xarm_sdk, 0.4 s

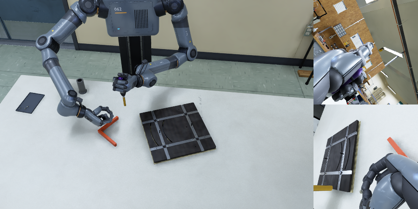R 511 -126 88, -56 81 -19, 73 37 -58, 0, tips 17 40 107, 24 50 109, 6 44 68, -13 41 60. L 487 -111 294, -5 -96 27, -98 -1 -22, 0, tips 69 -94 79, 25 -46 84, 6 -35 71, -13 -37 71. Base. Camera 1411 43 1087, -69 5 -73, 7 100 0
right.set_servo_cartesian([510.9, -125.8, 87.6, -108.1, -52.2, 49.3])
right.set_gripper_position(0)
right.move_thumb(17.4, 39.8, 107.1)
right.move_index(24.2, 50.2, 108.9)
right.move_middle(5.6, 43.8, 68.2)
right.move_ring(-13.3, 41.1, 60.5)
left.set_servo_cartesian([487.5, -111.5, 294.1, -39.5, -69.6, 128.5])
left.set_gripper_position(0)
left.move_thumb(69.2, -94.0, 79.0)
left.move_index(24.6, -46.4, 84.0)
left.move_middle(5.6, -34.8, 71.4)
left.move_ring(-12.7, -36.7, 71.3)
base.move(0.0, 0.0, 0.0)

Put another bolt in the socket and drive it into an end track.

right.set_servo_cartesian([500.0, -82.7, 87.3, -87.8, -55.1, 33.7])
right.move_thumb(19.0, 43.5, 105.3)
right.move_index(24.3, 46.2, 107.0)
right.move_middle(5.6, 43.8, 68.1)
right.move_ring(-13.2, 41.1, 60.4)
left.set_servo_cartesian([481.7, -117.4, 290.2, -40.0, -69.7, 128.9])
left.move_thumb(67.2, -95.3, 79.3)
left.move_index(24.6, -45.8, 81.8)
left.move_middle(5.6, -36.2, 67.8)
left.move_ring(-12.7, -37.8, 68.4)
base.move(0.0, -0.1, 0.0)
